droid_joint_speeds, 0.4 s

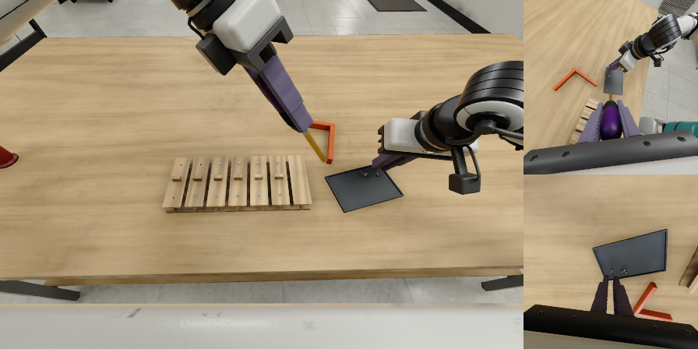R joints 61 64 -60 129 -118 92 -114, 445 -277 34, 37 -5 -93, 13 99 0, 11. L joints 94 27 -69 104 105 -78 22, 404 -52 205, 0 -55 -83, -85 -44 29, 31. Torso joints 223. Base. Camera 143 0 421, 58 0 -82, 0 -100 0

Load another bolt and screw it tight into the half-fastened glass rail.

[-0.05, -0.07, -0.05, -0.01, -0.13, 0.07, 0.29, 0.93, 0.00, 0.00, 0.00, 0.00, 0.00, 0.00, 0.00, 1.00, 0.000, 0.000, 0.000, 0.000]
